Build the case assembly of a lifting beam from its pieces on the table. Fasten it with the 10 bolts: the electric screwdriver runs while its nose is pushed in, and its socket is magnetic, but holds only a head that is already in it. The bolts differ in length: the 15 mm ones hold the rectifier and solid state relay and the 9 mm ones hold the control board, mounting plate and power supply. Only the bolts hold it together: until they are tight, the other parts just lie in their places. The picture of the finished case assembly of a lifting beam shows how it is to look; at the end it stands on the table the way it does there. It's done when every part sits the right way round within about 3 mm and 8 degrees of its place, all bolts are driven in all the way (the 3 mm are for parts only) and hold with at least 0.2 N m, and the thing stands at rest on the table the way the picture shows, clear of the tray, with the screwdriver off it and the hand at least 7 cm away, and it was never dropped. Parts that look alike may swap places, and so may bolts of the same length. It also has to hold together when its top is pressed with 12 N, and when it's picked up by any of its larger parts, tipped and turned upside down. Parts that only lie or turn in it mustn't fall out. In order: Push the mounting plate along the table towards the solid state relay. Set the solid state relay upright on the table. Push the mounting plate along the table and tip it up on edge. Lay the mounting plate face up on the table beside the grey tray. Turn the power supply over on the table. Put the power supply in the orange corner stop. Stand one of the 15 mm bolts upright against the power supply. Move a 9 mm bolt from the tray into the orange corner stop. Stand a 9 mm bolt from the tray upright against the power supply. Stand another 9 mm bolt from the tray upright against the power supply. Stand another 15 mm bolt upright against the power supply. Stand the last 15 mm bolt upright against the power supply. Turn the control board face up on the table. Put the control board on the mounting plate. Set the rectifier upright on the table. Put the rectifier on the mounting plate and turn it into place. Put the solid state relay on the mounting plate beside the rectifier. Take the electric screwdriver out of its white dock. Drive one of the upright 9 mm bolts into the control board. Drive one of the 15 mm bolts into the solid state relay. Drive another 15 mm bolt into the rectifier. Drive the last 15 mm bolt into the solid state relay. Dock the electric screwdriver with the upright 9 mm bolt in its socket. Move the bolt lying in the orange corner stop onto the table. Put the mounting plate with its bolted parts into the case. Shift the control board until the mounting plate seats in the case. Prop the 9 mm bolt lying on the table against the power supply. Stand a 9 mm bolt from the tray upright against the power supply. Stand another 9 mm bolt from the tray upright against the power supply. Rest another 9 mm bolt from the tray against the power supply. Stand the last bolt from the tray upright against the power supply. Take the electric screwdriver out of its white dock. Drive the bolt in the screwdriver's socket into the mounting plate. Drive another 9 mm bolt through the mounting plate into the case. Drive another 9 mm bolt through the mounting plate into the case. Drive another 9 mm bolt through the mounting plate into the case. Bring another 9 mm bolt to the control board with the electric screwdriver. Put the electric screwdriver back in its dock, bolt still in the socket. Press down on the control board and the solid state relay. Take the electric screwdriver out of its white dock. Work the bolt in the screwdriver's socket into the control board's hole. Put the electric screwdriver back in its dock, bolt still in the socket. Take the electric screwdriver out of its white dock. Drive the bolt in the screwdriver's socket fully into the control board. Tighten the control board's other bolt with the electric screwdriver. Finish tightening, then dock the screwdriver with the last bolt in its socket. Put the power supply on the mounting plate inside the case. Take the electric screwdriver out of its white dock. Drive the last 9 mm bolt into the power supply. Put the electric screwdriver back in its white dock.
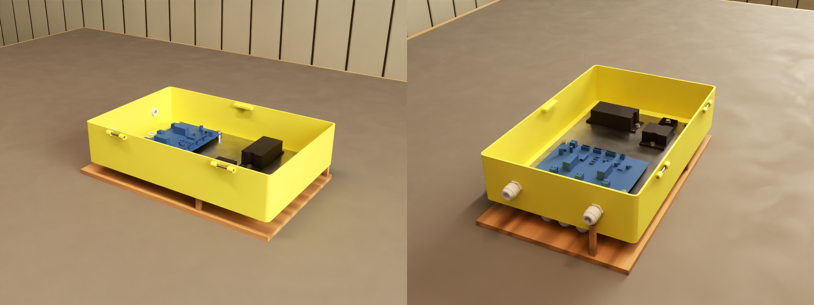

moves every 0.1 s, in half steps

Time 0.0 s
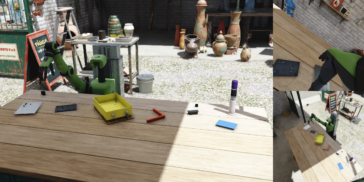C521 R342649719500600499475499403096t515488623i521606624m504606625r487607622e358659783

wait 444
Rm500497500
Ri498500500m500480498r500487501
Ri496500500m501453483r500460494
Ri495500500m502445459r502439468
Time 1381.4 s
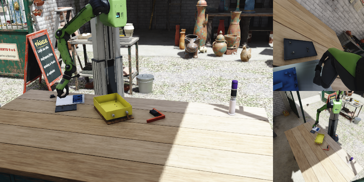C521 R360694731495599509438504421008t518531607i519561608m507545563r490543556e355590793

R523490487494536507500
R524490489494536507500
R524490491494536507500
R523490493496534506500
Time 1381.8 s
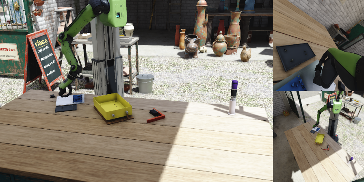C521 R365692729492599507420498440008t518531607i519561608m507545563r490543556e360596791

R523490493496534506500
R521492497495530504500
R519492498495526504500
R513494500497522504500
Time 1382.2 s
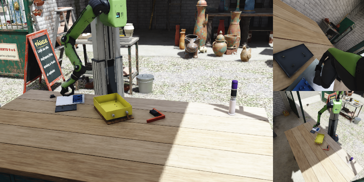C521 R369690728491599506409494458008t518531607i519561608m507545563r490543556e365601790

R513494498499518503500
R507496501499510503500
hold
hold
R500500500500500500500
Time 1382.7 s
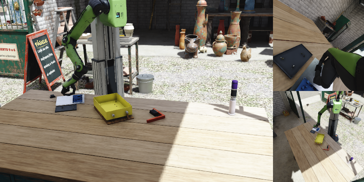C521 R370690728490599506407493464008t518531607i519561608m507545563r490543556e368603789

hold
B500500499
R495502504500502500500 B500500491
R483504515499504503500 B500500474
R464506532497508504500 B500500455
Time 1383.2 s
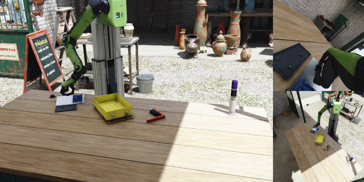C521 R366690731489599506406492468008t518531607i519561608m507545563r490543556e366603792

R454506544495512504500 B500500443
R461506543497512504500i501490494 B500500442
R481502525499506503500 B500500450
R503498496500498500500 B500500466
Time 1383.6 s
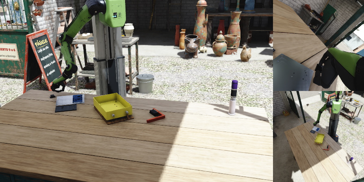C521 R343691754488599507401489490008t518531607i518561608m507545563r490543556e357600809

R524494467501492497500 B500500485
R536492450503490496500
R536492450503490496500
R525494468503492496500
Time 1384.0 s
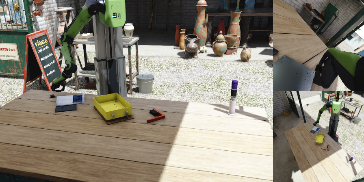C521 R346690748491599508401492487008t518531607i518561608m507545563r490543556e358602808

R513498485
hold
hold
hold
hold
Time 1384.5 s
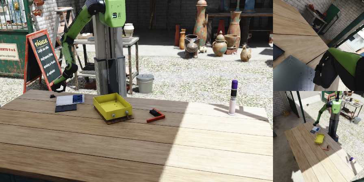C521 R348690746491599509401493485008t518531607i518561608m507545563r490543556e359603807

hold
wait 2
R500508500
R498522501501500497500
R499530503502500495500
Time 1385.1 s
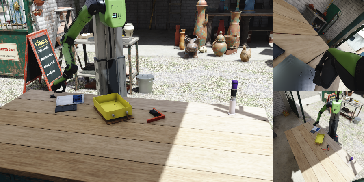C521 R348692747492599509401494485008t518531607i518561608m507545563r490543556e360604806

R501526502
R500518500501500497500
R500516500
R500512500
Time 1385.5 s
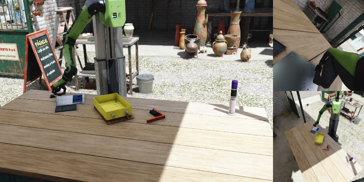C521 R348697747495599510401496485008t518531607i518561608m507545563r490543556e362606806

R500506500500500500500
R500500500
Rt500508496
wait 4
Rt499508496
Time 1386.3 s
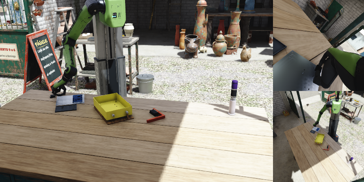C521 R348697747495599510401497485008t518531607i518561608m507545563r490543556e363606805

hold
hold
hold
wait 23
R500500500500500500500
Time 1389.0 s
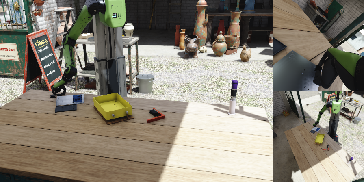C521 R348697747495599510401497485008t518531607i518561608m507545563r490543556e363606805

R499506498496498497500
R497514499496494495500
R497516499
R500512500499498498500
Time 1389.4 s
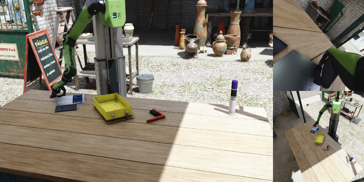C521 R347700746497600508402499482008t518531607i518561608m507545563r490543556e363606806

R502508499499500498500
R500508500
hold
hold
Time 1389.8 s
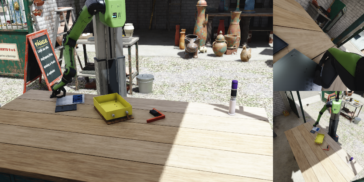C521 R347701746498600508402500482008t518531607i518561608m507545563r490543556e364607805

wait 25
R500502500500500500500
hold
R501504502t499508496
R501504502
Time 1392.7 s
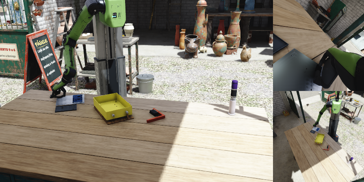C521 R347702746498600508402500482008t518531607i518561608m507545563r490543556e364607805

R500504500
R500504500500500500500
hold
hold
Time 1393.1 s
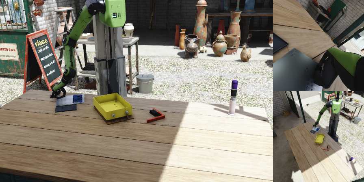C521 R347702746499600508402500483008t517531607i518561608m507545563r490543556e364607805

hold
hold
hold
Rt500506497i502493496
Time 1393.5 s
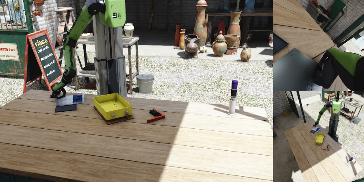C521 R347702746499600508402500483007t517531607i518561608m507545563r490543556e364607805

Rt500502499i500498499
Rt500499500i500501500
Rt500497500i499502500
Rt500495501i500503500
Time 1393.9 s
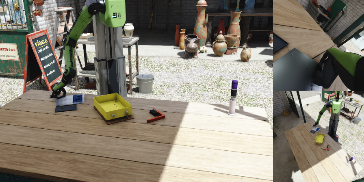C521 R347702747499600508402500483009t517530607i518563608m507545563r490543556e364607805

Rt499495501i499505500m500500501
Rt499497500i499506500m500499505r500498505
Rt500499499m500499506r500499505
Ri500503500m500500506r500499505
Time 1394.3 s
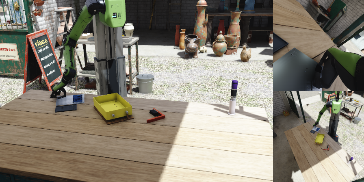C521 R347702747499600508402500483016t517525607i517569608m507544567r490542559e364607805

Rm500500506r500499505
Ri500501500m500499505r500499505
Rr500499504
Ri500499500m500500502
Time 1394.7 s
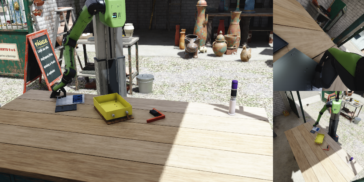C521 R347702747499600508402500483016t517526606i517570607m507543573r490541565e364607805

hold
Ri500498500
R502498499
R502496499
R500492500
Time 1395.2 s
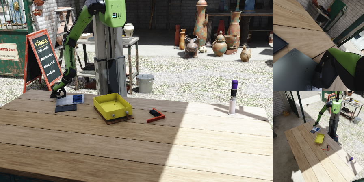C521 R347702746499600508402500483015t517526606i517568607m507544574r490541566e364607805

R501488502498500501500
R501482502499500503500
R500476500499500503500
R499472498498500505500
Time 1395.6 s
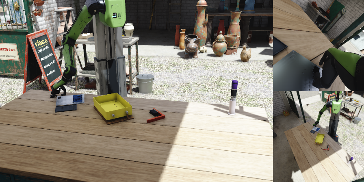C521 R347698746497600507402498482015t517526606i517568607m507544574r490541566e362606806

R500472500
R501480502499500503500
hold
hold
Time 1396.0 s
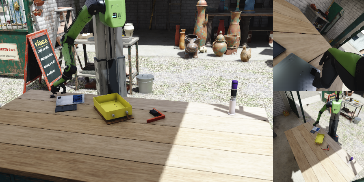C521 R347694747495600507402496482015t517526606i517568607m507544574r490541566e360604807

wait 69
R500498500
R500496500
R500492500
R502484499499498503500
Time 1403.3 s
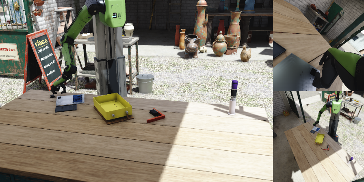C521 R347693746494600506402495482015t517526606i517568607m507544574r490541566e359603807

R502482499
R501490502
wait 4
Rt500500501i500501501
Rt501497506i500506508m499500507
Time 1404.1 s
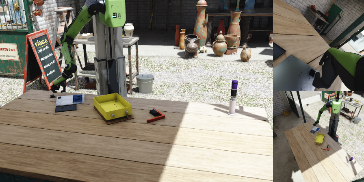C521 R347691747493600506402495482016t517526606i517568608m507544574r490541566e358602808

Rt501485515i501518516m498505525
Rt501473516i502530515m498529544
Rt500470510i503528507m501552541
Rt498478503i504514501m503552525
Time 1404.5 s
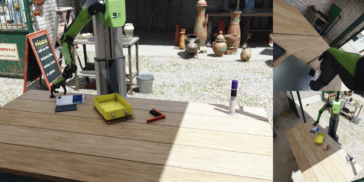C521 R347691747493600506402495482069t518500624i520600625m506568619r490541566e358602808

Ri502505500m500530507
Rt498495499i503502500m500517500
hold
hold
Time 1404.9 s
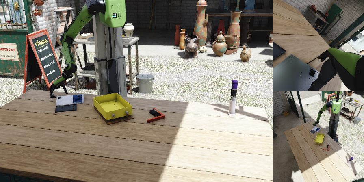C521 R347691747493600506402495482096t516488623i523606624m506604625r490541566e358602808

hold
Rm500501500
R500498500
R500490500499500503500
R502480499
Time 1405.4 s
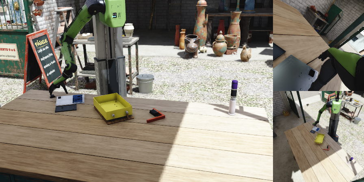C521 R347690747493600506402494482096t516488623i524606624m506606625r490541566e358602808

R504470494495504504500
R506462488494508507500
R513462476494516507500
R521468466494524505500t500503501i500494501m500496500
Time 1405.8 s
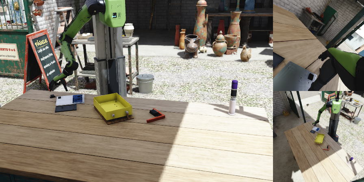C521 R349683743489599502401489490096t516488623i524606624m506606625r490541566e356601806

R529478458493530503500t499511501i500485501m500488500
R533482453493534503500t499512501i500486501m500488500
R537488452494536501500t500512500i500488500m500488500
R543492451495538498500t500511500i500488500m500488500
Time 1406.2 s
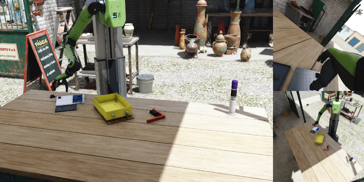C521 R356680733488599500402488515073t515502624i524588626m506591625r490541566e364607797

R549496450496538495500t500512500i500489500m500488500
R554496450496536495500t500513500i500490500m500488500
R558498450497534495500t500510500i500495500m500495500
R561500451497534493500t500503500i500497500m500495500
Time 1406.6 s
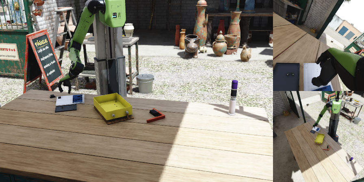C521 R368679723492600501409492540047t515516624i524577626m506579625r490541566e377612784

R561500456499530494500t500502500
R556502460499526494500t500505499i500496499m500496499
R549502468500522496500t501516497i499491498m500492498r500500497
R539504475500518496500t500501500i500501500m501500500r500499500
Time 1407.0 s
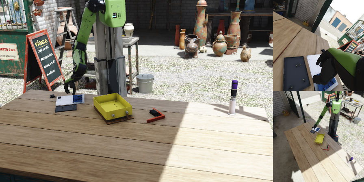C521 R379680715496600501417496556032t515525623i523571624m506573624r490541564e390613772

R524502486t500496501m500502501r500500501
Rr500500502
hold
R500500500500500500500
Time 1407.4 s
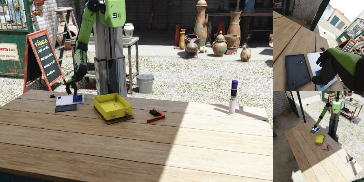C521 R381680714497600502419497558043t515518624i524576625m506576625r490540566e393612769

Rt500499500
hold
B500500499
R496500502 B500500492
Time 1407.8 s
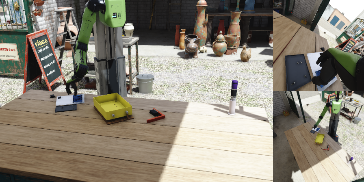C521 R381680714497600502419497559044t515518624i524576625m506576625r490540566e393612769

R486502507500504504500 B500500478
R467506515502506508500 B500500462
R455508521502508510500 B500500447
R452510525502510510500 B500500436
